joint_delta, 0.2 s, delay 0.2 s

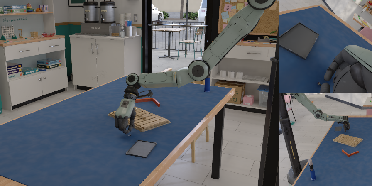R joints 26 31 51 38 -80 -86, 639 -132 16, -5 3 -100, 57 82 0, 0, tips 22 43 128, 24 70 131, 8 53 89, -13 49 80. Torso joints 705. Base. Camera 757 1294 637, -12 -95 -28, -99 12 -1

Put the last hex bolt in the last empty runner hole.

R503452580498536609500t500500500i500500500m500500500r500499499
